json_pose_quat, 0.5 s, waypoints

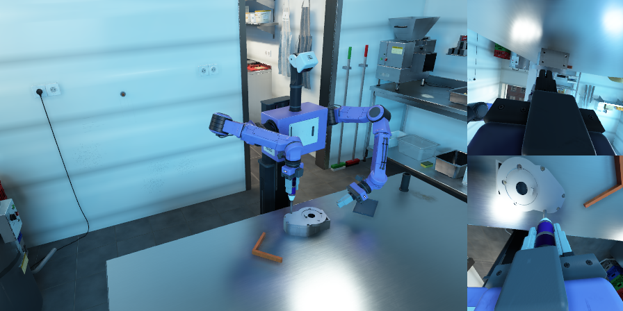R 387 -272 199, 0 0 -100, 22 -98 0, 35. L 466 -45 78, -23 -84 -49, 97 -26 0, 2. Base. Camera 1367 -1051 964, -81 41 -43, 47 88 -5
{"right": {"position": [0.387, -0.272, 0.199], "rotation": [0.001, -0.994, -0.109, 0.001], "gripper": 0.035}, "left": {"position": [0.466, -0.045, 0.078], "rotation": [0.309, 0.683, 0.525, -0.402], "gripper": 0.002}, "base": [0.000, 0.000, 0.000]}

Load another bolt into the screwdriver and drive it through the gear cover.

{"right": {"position": [0.397, -0.245, 0.233], "rotation": [0.004, -0.994, -0.105, 0.002], "gripper": 0.025}, "left": {"rotation": [0.313, 0.681, 0.526, -0.401], "gripper": 0.000}, "base": [0.000, 0.000, -0.001]}
